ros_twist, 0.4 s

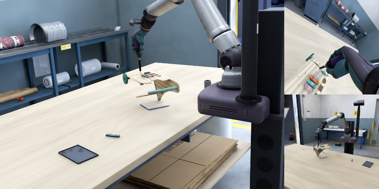R 688 -186 297, 1 -2 -100, 96 -29 2, 26, tips 15 25 124, 21 66 125, 3 66 125, -12 61 122, -28 62 109. Base. Camera -511 1321 622, 60 -75 -28, -79 -61 -6

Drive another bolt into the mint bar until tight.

twist: {linear: {x: -0.134, y: 0.010, z: 0.014}, angular: {x: 0.02, y: 0.00, z: 0.00}}
gripper: {position: 0.011}
thumb: {thumb_x: 0.000, thumb_y: 0.000, thumb_z: 0.000}
index: {index_x: 0.000, index_y: 0.000, index_z: 0.000}
middle: {middle_x: 0.000, middle_y: 0.000, middle_z: 0.000}
ring: {ring_x: 0.000, ring_y: 0.000, ring_z: 0.000}
little: {little_x: 0.000, little_y: 0.000, little_z: 0.000}
cmd_vel: {linear: {x: 0.000, y: 0.000}, angular: {z: 0.000}}
